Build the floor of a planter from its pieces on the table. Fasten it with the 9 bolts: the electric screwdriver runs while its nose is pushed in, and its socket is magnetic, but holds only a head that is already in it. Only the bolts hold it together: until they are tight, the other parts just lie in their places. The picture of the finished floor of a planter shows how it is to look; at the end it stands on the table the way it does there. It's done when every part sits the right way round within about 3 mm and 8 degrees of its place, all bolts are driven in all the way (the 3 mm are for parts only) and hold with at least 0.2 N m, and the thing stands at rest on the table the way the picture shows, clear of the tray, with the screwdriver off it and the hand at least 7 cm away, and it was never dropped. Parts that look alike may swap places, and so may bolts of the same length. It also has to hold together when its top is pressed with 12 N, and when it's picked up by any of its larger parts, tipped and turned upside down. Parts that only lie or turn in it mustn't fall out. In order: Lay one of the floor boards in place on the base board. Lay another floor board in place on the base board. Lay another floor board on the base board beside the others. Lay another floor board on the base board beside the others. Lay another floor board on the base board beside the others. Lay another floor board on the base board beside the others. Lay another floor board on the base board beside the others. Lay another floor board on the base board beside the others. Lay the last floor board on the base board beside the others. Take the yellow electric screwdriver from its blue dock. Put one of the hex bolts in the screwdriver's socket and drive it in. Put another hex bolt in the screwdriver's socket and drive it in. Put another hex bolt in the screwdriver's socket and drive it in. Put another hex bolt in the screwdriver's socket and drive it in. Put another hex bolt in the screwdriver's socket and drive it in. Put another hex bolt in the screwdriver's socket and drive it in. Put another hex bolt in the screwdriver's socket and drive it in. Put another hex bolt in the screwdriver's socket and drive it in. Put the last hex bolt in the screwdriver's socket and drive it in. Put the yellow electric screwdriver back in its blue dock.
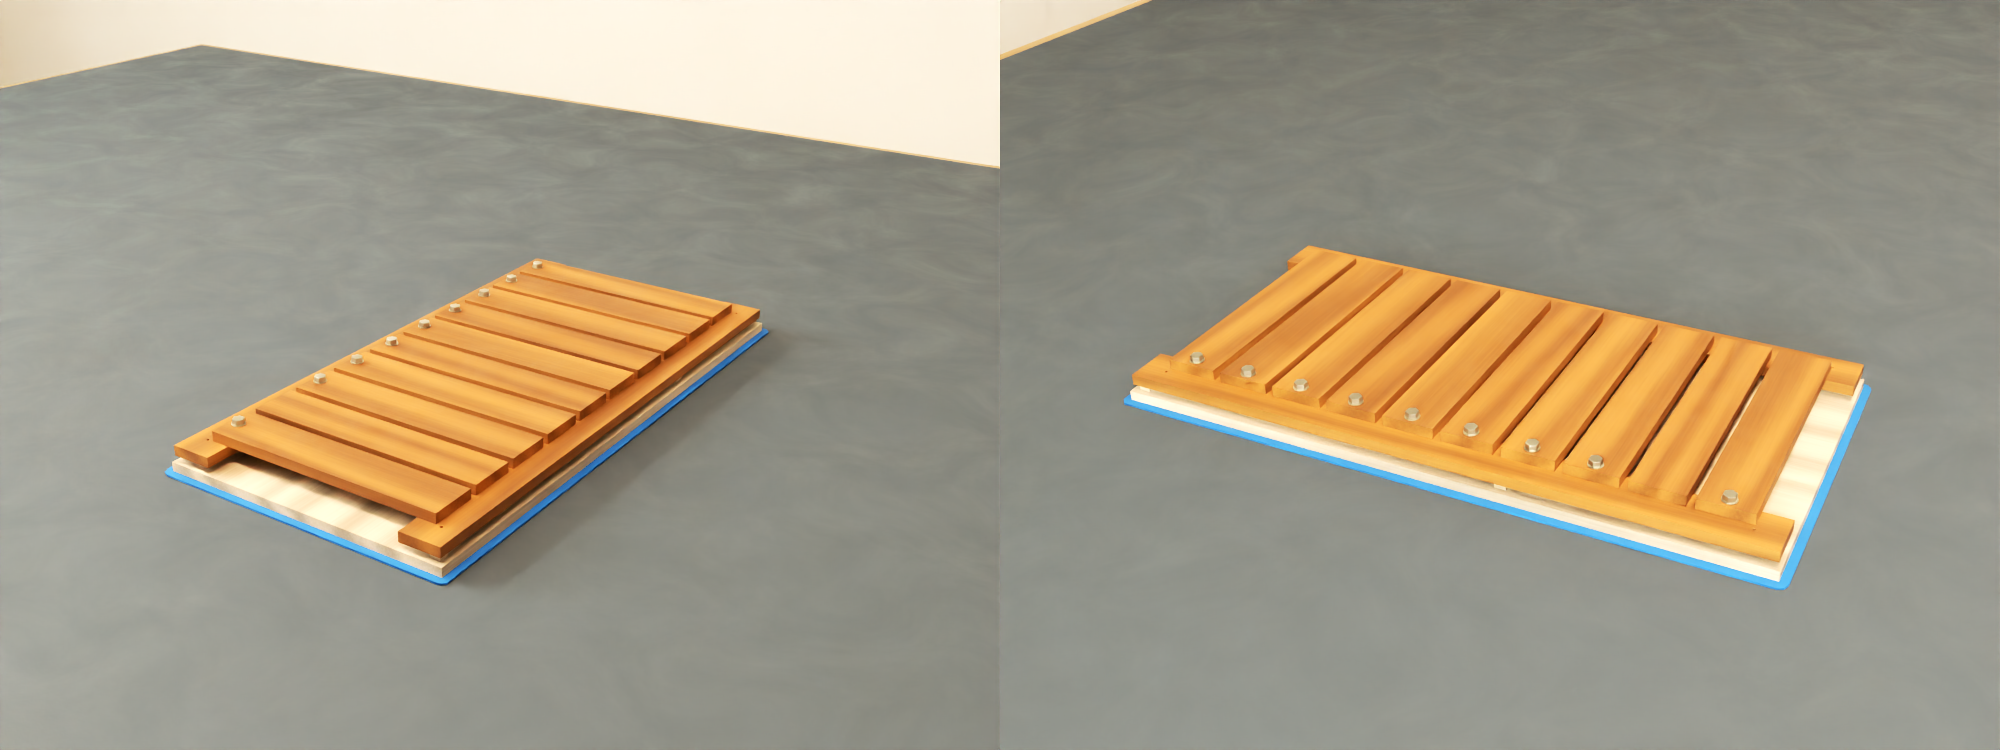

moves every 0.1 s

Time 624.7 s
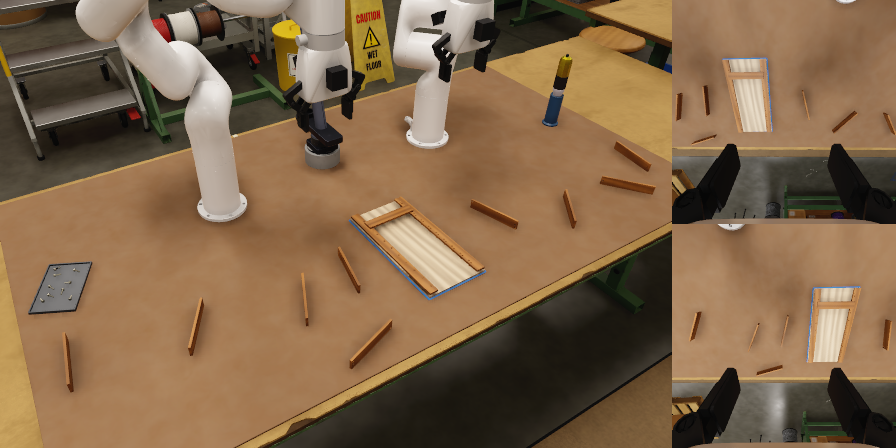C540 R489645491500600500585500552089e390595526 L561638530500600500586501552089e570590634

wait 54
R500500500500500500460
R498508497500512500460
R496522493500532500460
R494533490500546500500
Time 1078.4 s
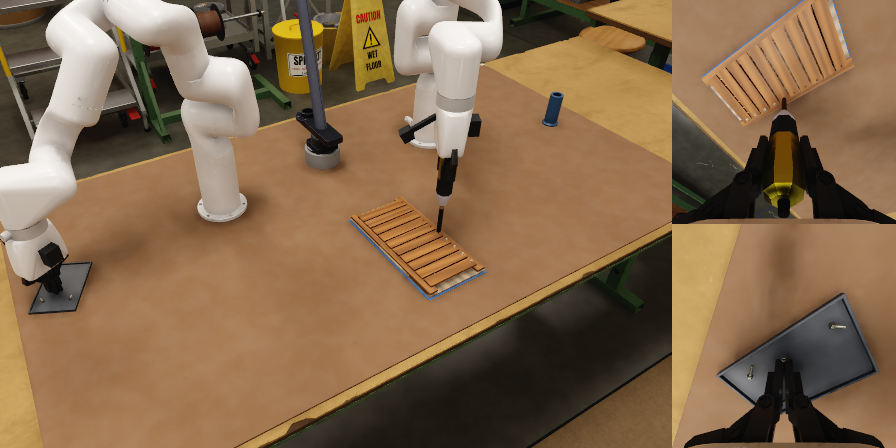C540 R342726458500600500548500587003e408597501 L554680501501600500498500600033e561590604

L500502500
L500504501
L500505501
L499505501
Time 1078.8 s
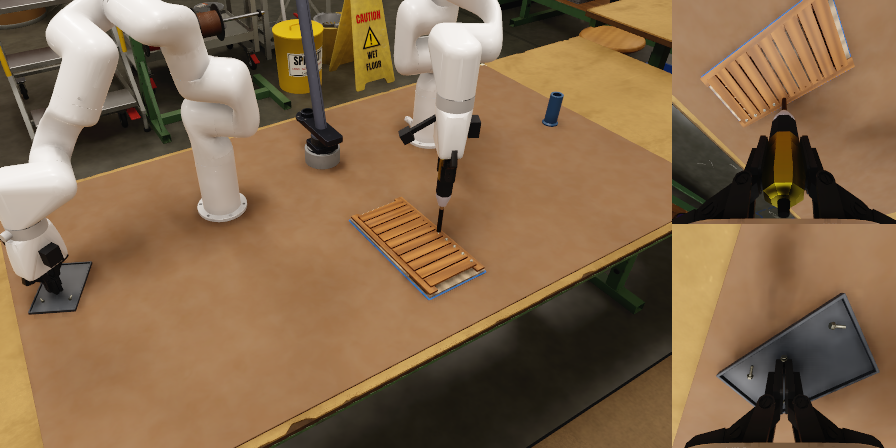C540 R342726458499600500548500588002e408597501 L554681501501600500498500600033e561590603

hold
L500504500500500501500
L500504501
hold
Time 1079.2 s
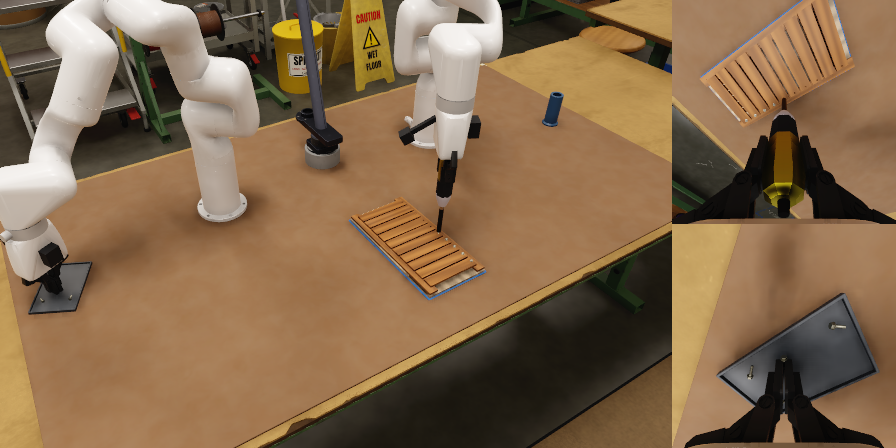C540 R342726458499600500548500588002e408597501 L554681501501600501497499600033e561590603

hold
hold
hold
hold
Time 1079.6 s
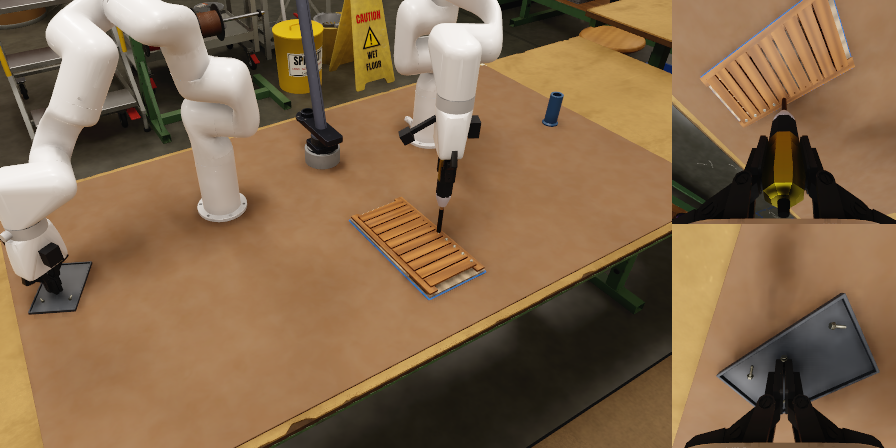C540 R342726458499600500548500587002e408597501 L554681501501600500497500600033e561590603

hold
hold
L499504501
hold
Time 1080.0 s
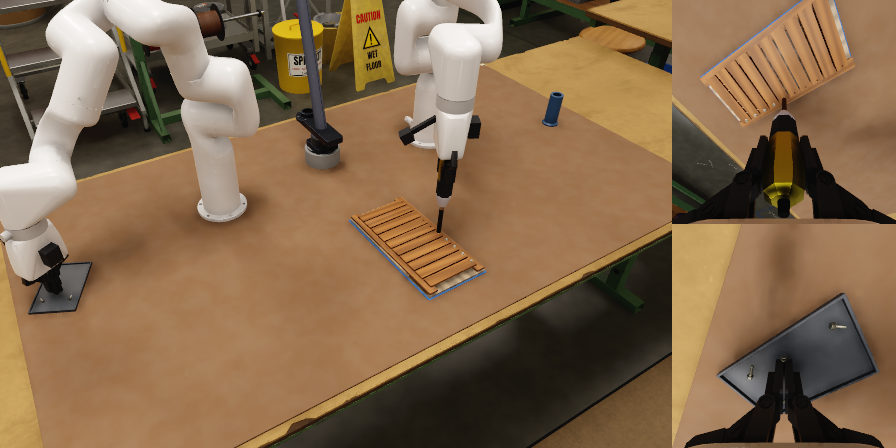C540 R342726458499600500548500587002e408597501 L554681501501600500497500600033e561590603

L498505501
hold
hold
L499504502
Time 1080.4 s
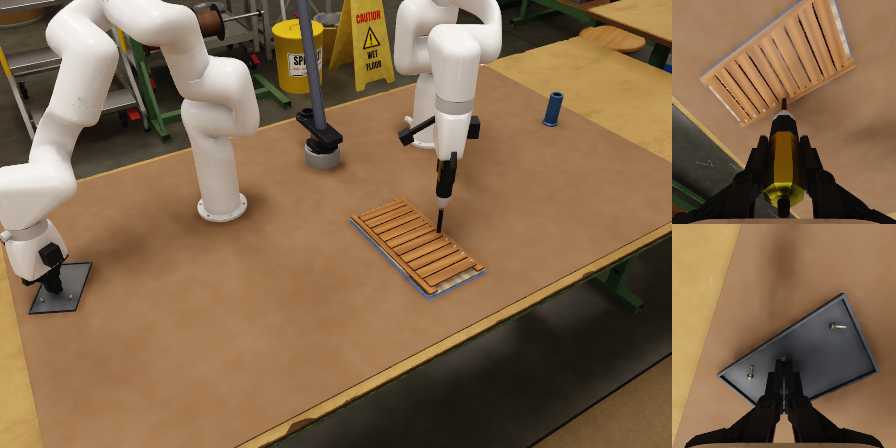C540 R342726458499600500548500588002e408597501 L554681501502600500497500600033e561590603

L500504502
hold
hold
hold
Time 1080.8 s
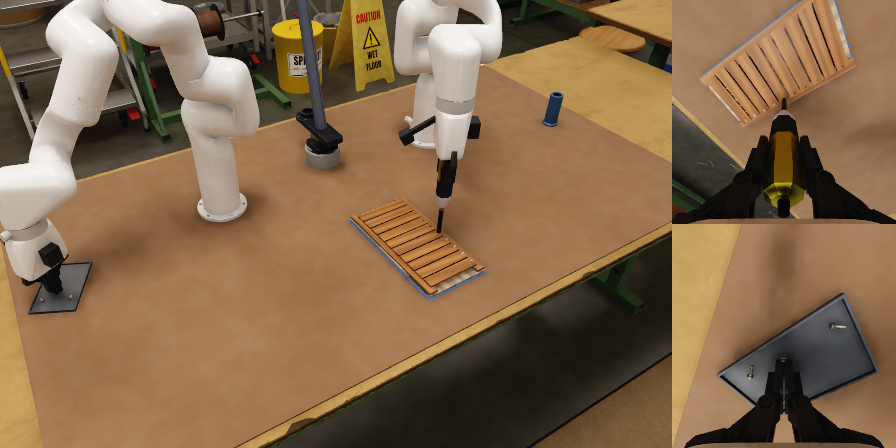C540 R342726458499600500548500587002e408597501 L554681501501600500497500600033e561590603

L499505501
hold
hold
L500504502
